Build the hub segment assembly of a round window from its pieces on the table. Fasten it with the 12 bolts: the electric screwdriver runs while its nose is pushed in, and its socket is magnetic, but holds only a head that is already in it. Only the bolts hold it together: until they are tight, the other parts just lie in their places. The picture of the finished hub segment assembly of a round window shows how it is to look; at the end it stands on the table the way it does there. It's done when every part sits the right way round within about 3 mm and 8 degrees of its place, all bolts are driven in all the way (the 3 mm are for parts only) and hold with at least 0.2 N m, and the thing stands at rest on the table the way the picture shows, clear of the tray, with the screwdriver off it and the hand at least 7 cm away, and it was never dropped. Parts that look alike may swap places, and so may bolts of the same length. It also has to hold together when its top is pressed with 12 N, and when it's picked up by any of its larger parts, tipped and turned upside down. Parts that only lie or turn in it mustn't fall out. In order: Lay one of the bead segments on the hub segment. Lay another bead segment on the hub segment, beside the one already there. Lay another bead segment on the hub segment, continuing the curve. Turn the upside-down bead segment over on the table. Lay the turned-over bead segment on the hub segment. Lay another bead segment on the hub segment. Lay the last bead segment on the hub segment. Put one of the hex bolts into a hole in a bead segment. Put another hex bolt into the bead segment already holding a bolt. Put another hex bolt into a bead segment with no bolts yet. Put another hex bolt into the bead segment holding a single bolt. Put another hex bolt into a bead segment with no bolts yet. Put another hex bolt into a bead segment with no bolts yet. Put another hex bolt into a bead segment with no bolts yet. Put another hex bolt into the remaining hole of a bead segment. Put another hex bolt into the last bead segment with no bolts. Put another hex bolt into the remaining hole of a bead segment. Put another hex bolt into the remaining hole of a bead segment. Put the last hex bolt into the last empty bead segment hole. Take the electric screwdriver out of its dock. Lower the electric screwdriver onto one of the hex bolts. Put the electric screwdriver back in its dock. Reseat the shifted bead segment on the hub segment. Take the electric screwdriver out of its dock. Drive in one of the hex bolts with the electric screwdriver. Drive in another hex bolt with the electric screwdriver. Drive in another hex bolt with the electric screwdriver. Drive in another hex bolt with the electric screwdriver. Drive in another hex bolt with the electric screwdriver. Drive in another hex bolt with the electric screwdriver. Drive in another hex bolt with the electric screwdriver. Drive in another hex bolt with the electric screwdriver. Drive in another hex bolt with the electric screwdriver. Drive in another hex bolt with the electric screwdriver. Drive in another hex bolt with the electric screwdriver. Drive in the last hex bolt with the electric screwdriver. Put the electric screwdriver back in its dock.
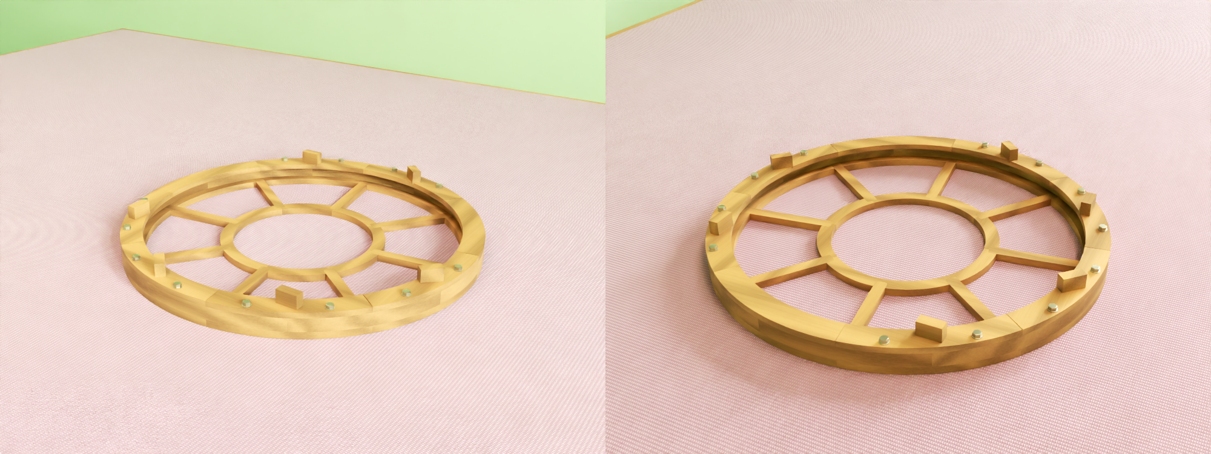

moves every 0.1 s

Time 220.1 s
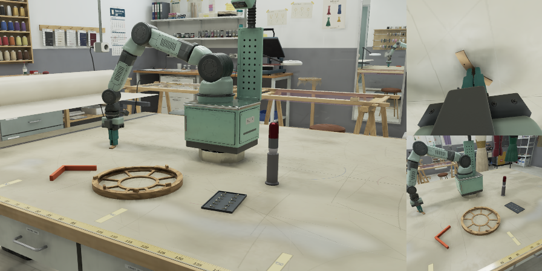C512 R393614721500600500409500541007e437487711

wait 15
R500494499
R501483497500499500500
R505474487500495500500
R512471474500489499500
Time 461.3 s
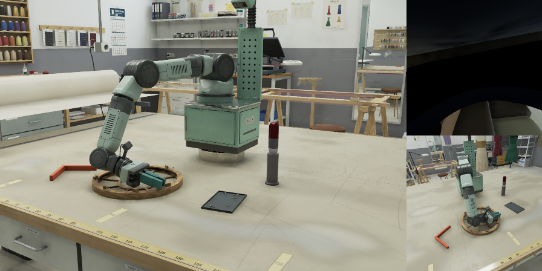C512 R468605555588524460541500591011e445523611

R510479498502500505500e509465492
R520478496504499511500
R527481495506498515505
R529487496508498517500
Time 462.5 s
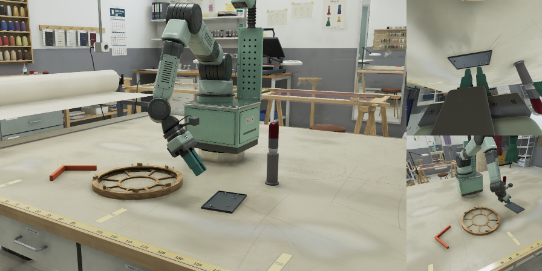C512 R500595550554582480535500594014e484477597

R528502495506498517500
R528503496506498518500
R529504495506498519500
R527507495506498518500
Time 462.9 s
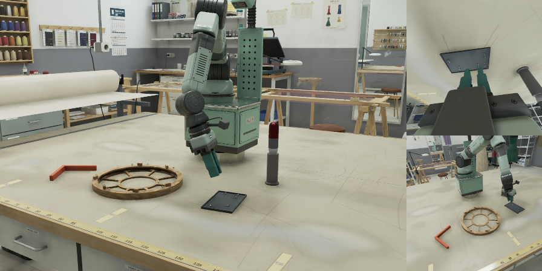C512 R511597548532594489532500595017e506472595

R529510495506498518500
R528513496506498518500
R527518496505498517500
R523523496504498515500
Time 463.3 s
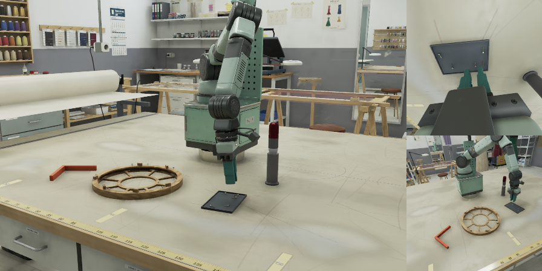C512 R523603546508600498529500596017e533478594

R517525497503499511500
R508521499502500506500
R502514500
R501507500
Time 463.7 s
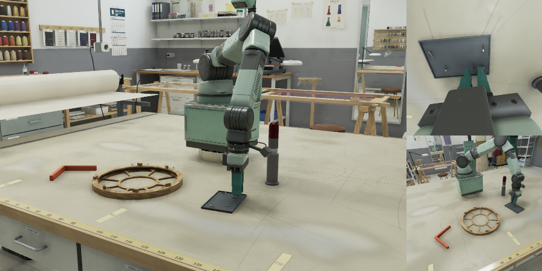C512 R526611546500600500529500596017e544487593

hold
hold
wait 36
R500500500500500500494
R500502500
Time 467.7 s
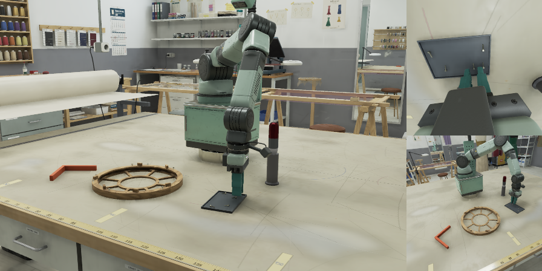C512 R526611546500600500529500596017e544488593

R500504500500501500500
R501506500500502500500
R501505500499503500500
R500504500
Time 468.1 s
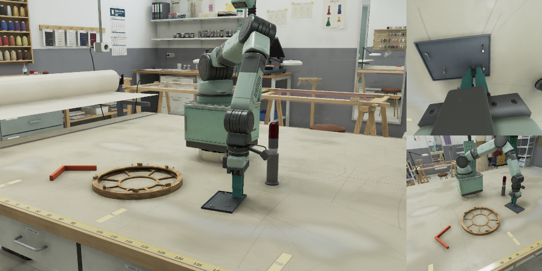C512 R526613546500600500531500595011e544489592

R499503500
R500503500
R501503500
R500503500
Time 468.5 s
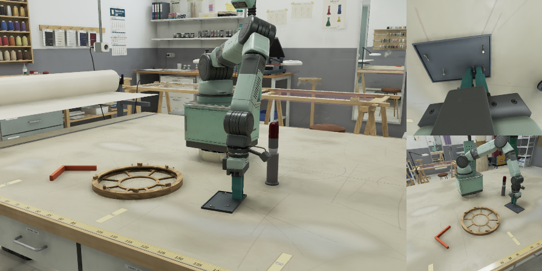C512 R526614546500600499532501595011e544490592

R500503500
hold
R500501500
R500501500500500500489
hold
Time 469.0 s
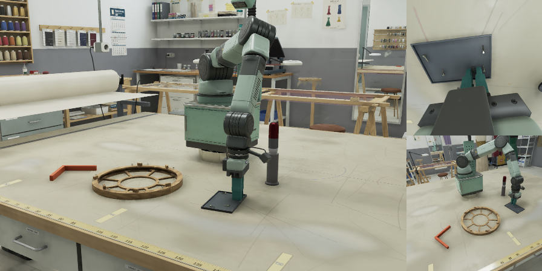C512 R526615546500600499532501595011e544490592

hold
hold
hold
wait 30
R500497500
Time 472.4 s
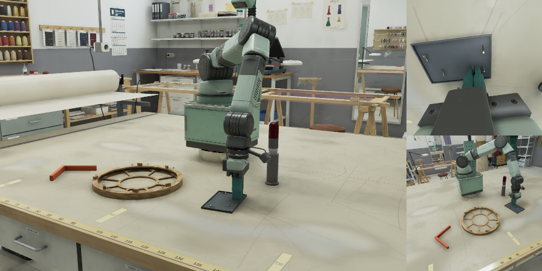C512 R526615546500600499532501595006e544491592

R499488500500500499500
R495477501499501496500
R488468505497502491500e473466506
R482467508496503487500
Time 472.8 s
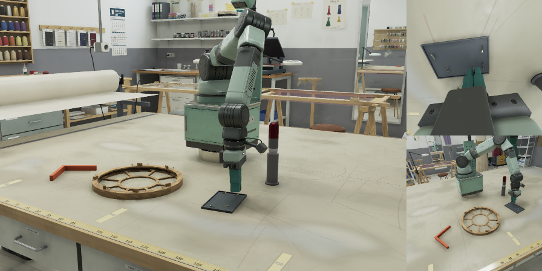C512 R524606547506600497533501594006e538482593

R478474509495504484500
R477482509494504483500
R476486508493504482500
R476489509493504482500
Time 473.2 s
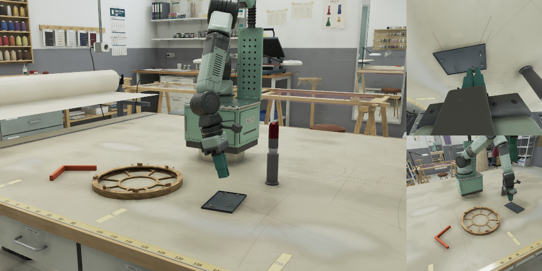C512 R515598550528595488538500592006e513471595

R477492510493504482500
R476494510492504482500
R476495509492504483500
R475496510492504483500
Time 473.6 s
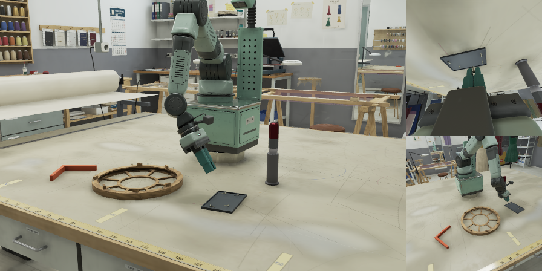C512 R505595554550583475544500590006e487471600

R477497511492504483500
R476498511492504483500
R476500511491504483500
R476501510491504483500
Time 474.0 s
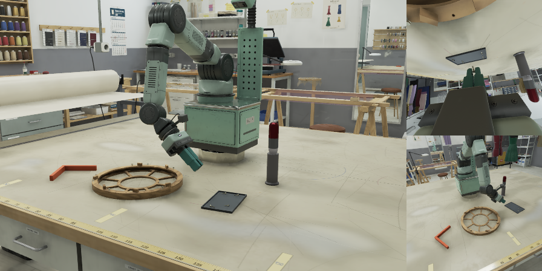C512 R495594559566565463549500587006e467478605

R475502510490504483500
R476503510490504484500
R476506510490504484500
R476511511491504484500
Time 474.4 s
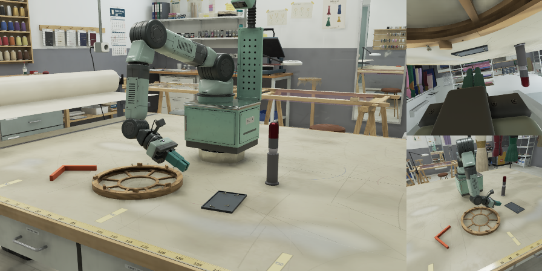C512 R485595563576542451554500584006e450492612

R480515510491503486500
R484517508493503489500
R490517504496502494500
R495514502498501497500
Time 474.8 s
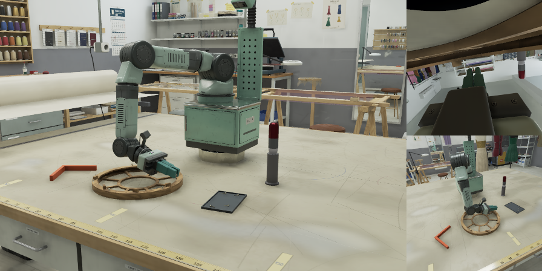C512 R478602567580524445557499582006e441508617

R499508500
hold
R500500500
hold
hold
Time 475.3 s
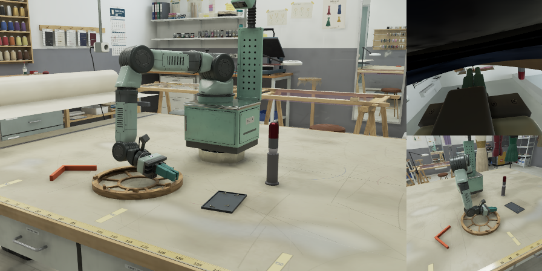C512 R478604567580523444557499582006e440511617

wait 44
R500501499
R500502499
R500503499
R499503499
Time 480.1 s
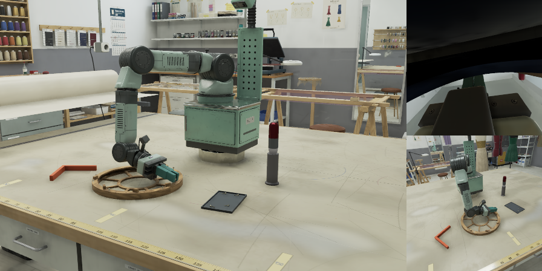C512 R477605566580523444557499582006e440512617

R499502500
hold
R500501501500501500500
R500501500
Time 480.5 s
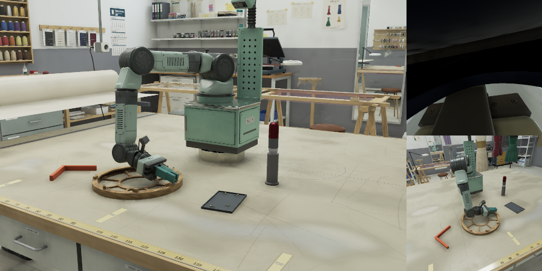C512 R477605566579523444558499581006e440512617

R500501500
hold
hold
R499501500
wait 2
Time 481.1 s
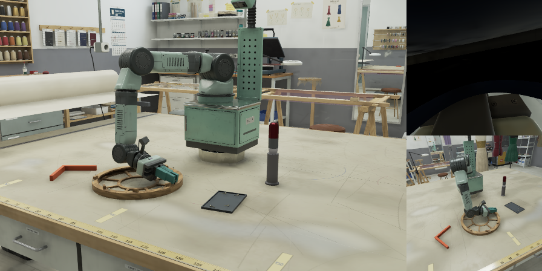C512 R477606566579523444558499581006e440513617

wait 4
R500501500
hold
hold
hold
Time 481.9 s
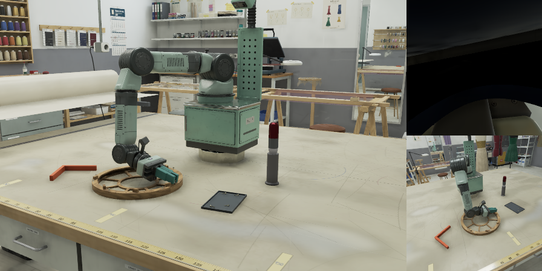C512 R477606566579523444558499581006e440513617

hold
hold
R500501500
hold
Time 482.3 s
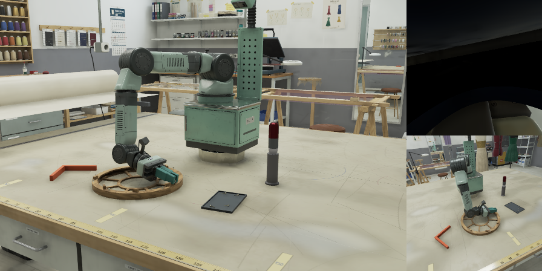C512 R477606566579523444558499581006e440513617

hold
hold
hold
hold
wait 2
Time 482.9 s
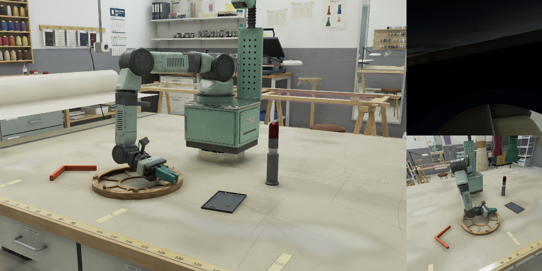C512 R477606566579523444558499581006e440513617

hold
hold
hold
hold
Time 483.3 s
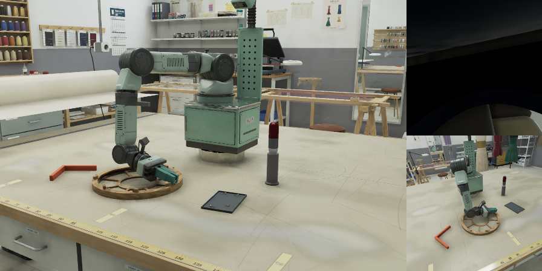C512 R477606566579523444558499581006e440513617

hold
hold
hold
hold
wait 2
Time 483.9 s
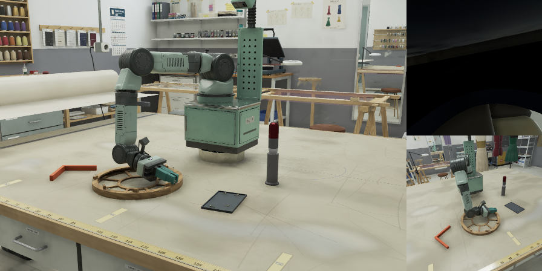C512 R477606566579523444558499581006e440513617

hold
hold
hold
hold
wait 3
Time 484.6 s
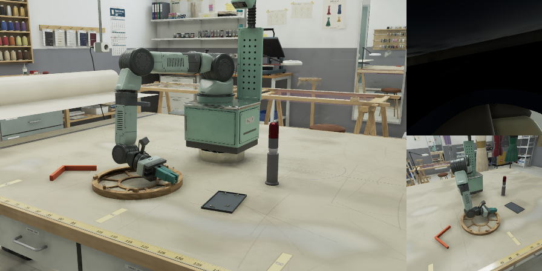C512 R477606566579523444558499581006e440513617

hold
hold
hold
hold
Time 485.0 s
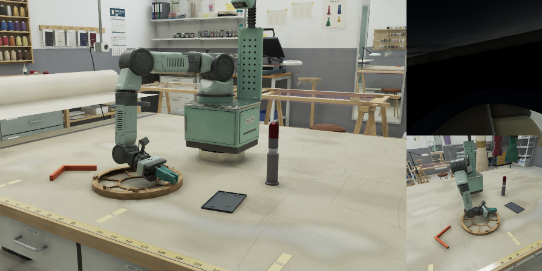C512 R477606566579523444558499581006e440513617

hold
hold
hold
hold
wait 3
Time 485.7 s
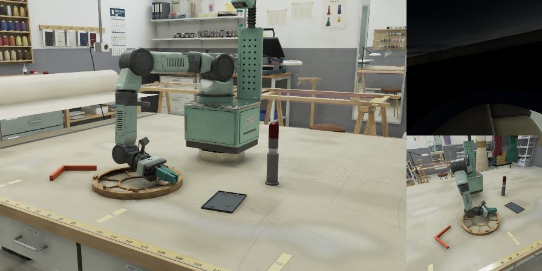C512 R477606566579523444558499581006e440513617

hold
hold
hold
hold
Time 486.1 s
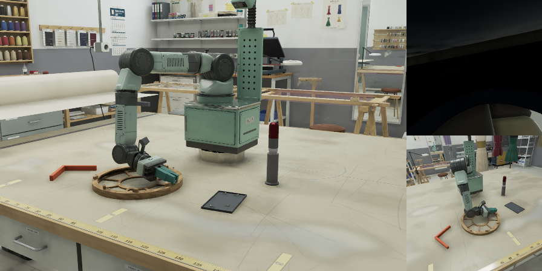C512 R477606566579523444558499581006e440513617

hold
hold
hold
hold
